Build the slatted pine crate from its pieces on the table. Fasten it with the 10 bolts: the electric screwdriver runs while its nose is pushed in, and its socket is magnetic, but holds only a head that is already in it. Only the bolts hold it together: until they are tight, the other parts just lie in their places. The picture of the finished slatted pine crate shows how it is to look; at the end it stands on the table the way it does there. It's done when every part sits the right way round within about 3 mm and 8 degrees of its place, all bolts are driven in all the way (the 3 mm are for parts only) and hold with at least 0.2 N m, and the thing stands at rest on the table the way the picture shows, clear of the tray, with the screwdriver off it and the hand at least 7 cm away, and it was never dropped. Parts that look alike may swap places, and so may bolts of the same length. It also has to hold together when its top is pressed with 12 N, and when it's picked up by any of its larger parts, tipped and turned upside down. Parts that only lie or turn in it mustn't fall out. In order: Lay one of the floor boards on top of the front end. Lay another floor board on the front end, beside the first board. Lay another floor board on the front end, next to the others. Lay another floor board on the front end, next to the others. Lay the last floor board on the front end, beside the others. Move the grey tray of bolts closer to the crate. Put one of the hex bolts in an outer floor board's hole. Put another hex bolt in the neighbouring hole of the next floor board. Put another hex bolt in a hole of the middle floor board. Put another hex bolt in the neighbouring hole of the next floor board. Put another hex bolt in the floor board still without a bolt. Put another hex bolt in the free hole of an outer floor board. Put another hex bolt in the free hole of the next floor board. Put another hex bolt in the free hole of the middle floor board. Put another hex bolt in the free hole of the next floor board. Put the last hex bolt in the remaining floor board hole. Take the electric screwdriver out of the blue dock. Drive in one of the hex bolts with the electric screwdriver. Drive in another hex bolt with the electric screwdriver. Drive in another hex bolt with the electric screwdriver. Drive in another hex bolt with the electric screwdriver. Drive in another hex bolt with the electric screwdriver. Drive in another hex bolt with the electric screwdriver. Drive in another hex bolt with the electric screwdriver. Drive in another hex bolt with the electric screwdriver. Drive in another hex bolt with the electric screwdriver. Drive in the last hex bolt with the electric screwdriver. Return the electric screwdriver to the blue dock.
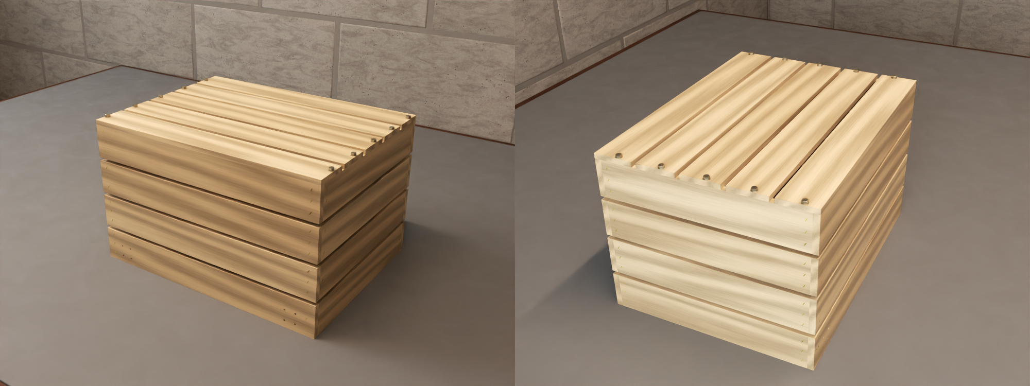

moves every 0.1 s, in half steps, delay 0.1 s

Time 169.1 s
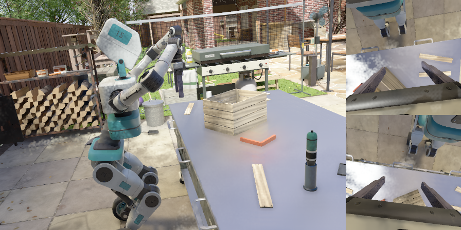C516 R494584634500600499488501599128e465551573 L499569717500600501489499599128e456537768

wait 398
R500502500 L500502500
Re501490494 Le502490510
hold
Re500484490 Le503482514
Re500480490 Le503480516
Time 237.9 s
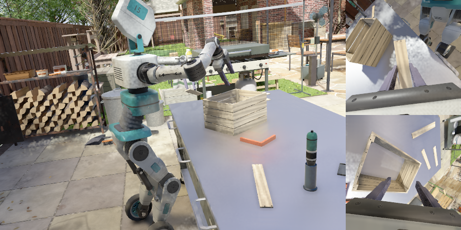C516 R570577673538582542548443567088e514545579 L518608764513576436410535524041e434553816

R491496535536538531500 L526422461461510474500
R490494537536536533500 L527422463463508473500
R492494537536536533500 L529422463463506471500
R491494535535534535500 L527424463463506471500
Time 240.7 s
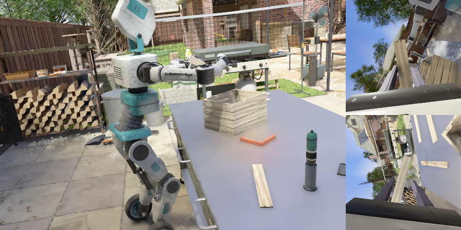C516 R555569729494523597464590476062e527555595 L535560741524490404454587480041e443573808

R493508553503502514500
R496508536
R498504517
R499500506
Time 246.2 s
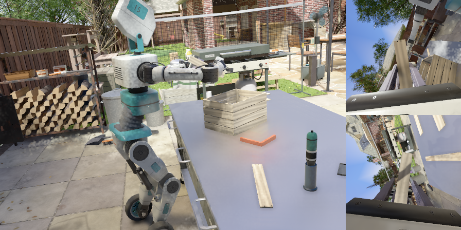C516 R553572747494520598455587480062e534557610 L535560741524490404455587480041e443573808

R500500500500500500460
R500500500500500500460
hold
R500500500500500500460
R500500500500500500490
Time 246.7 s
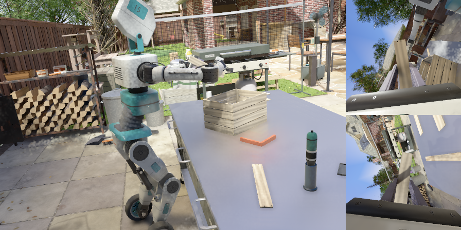C516 R553572747494520598455587480041e534557611 L535560741524490404455587480041e443573808

R500500500500500500490
R500500500500500500490
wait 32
L500500500500500498514
L500500500500500498513
hold
hold
R502498491 L498502509500500500508
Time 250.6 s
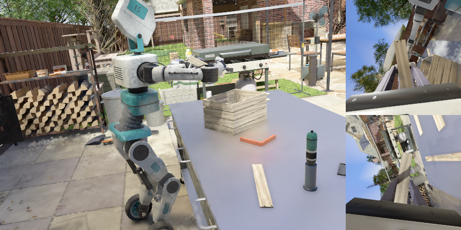C516 R553572747494520598455587480041e534557611 L535560741524490404455587479054e443573808

R502496473 L494504526
R510496453494498493500 L486506548502500502500
R524500435483498481500 L477512573509496502500
R535506427477496472500 L471516582521488503500
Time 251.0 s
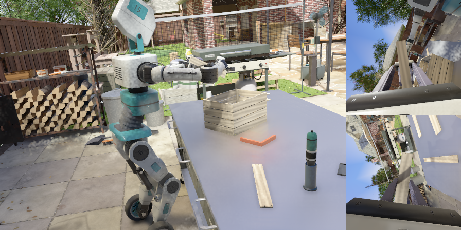C516 R555572739494523597459588477041e532556606 L533562748525492404455587481062e442573809

R541512425475496469500 L466522579538480506500
R545514426472496467500 L463524572549476509500e413438542
R543514427470494466500 L462526570552474511500
R541512427470492466500e487470480 L462524570551474509500
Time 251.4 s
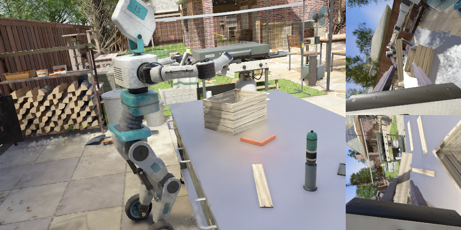C516 R565575723499543590482589458041e528549598 L525567766540522411451587500062e426564817

R542512429470492468500 L461522572551476509500
R540514430471492470500 L459522573552476511500
R540516430471490470500 L461524574552476513500
R538514430471488470500 L459520575554476513500
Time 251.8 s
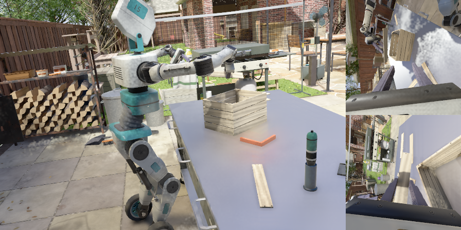C516 R574577707507561579506579439041e526544594 L516571782552556435443579522062e409552820

R540516432471488470500 L457520575554476513500
R540516432469486472500 L456518577552478513500
R538518432467484472500 L456516579553478515500
R537518434467484472500e496484499 L454514580553478515500
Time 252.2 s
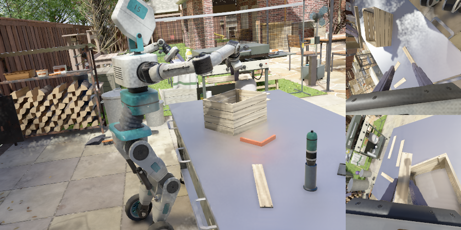C516 R582580691515575564530559425041e525542592 L507575799554580473430560539062e400547820

R538518432468484474500 L454512578553478515500
R536518432468484476500 L457512573549480516500
R537520434466484477500 L463508564542482513500
R537524436467482479500 L470506550533486511500
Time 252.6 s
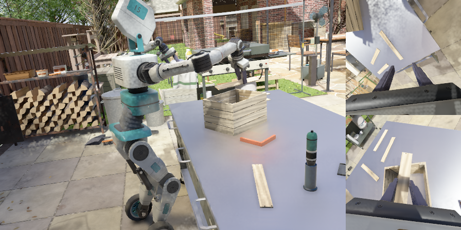C516 R591585676524585547549531419041e524540592 L497578815545588513418535545062e397546820

R534528439469482480500 L477504536525490509500
R527538447472486484500 L486504521515494505500
R520544461481490488500 L496502509
R511544477488494492500
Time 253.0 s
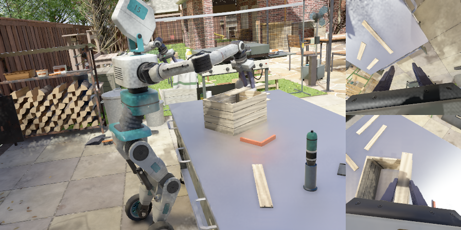C516 R598593663532590529562504422041e524541591 L493578822540586531414524544062e396546819

R506536490 L500500500
R502524498
R500510500
hold
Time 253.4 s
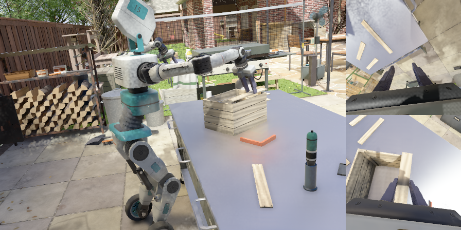C516 R599599662533590528563501422041e524542591 L493578822540587530414524544062e396546820

hold
R500500500
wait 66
R498506502
R495514503500500498500
R494514501e497498497
R498510500 Le500494500
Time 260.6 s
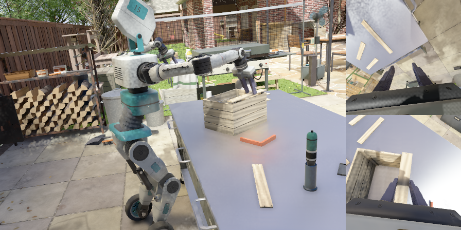C516 R598600662533590527563501422041e523543591 L493578822540587530414524544062e396546820

R500508502
R500508500
R500506498
hold
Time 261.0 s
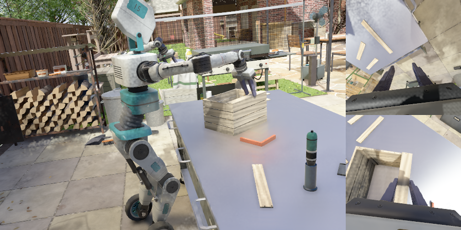C516 R598602662533590527563501422041e523541590 L493578822540587530414524544062e396545820

R500500500
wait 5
R500500500500500500514
R500500500500500500509
hold
hold
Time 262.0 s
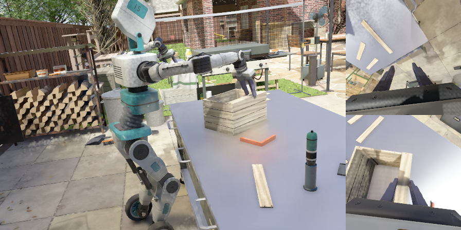C516 R598603662533590528563501422045e523541590 L493578822540587530414524544062e396545820

hold
hold
hold
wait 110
R500490500500500500505
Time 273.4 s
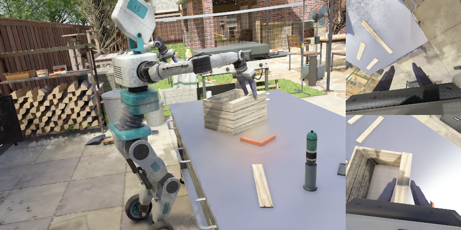C516 R598603662533590528563501422050e523541590 L493578822540587530414524544062e396545820

R500474502
R493458506498498502500
R482452512495494503500
R464456522489490507500
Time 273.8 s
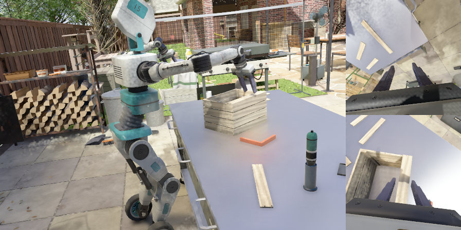C516 R597596663532591527564501423055e523540591 L493578822540587530414524544062e396545820

R439470538482484512500
R425480548479480515507
R423480548477478517500
R423480548478476519500e519464559
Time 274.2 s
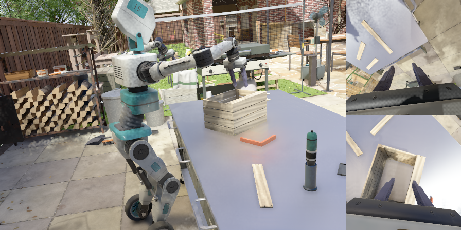C516 R583589672521596518573497432062e526535597 L493578822540587530414524544062e396545820

R423484548480476519500
R428486543481480517500
R438486536485482516500
R453488529489486513500
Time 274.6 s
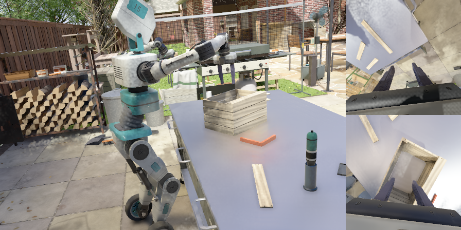C516 R565585682505600504585498447062e531527613 L493578822540587530414524544062e396545820

R468492522492490510500
R480494513497494507500
hold
R498500500
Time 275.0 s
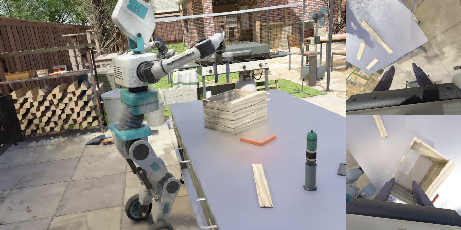C516 R561584685500600501588501452062e532526617 L493578822540587530414524544062e396545820

R500500500500500500500
hold
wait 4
R499500504 L496500501 B500500506
R500500516500496500500 L485500507500496500500 B500500518
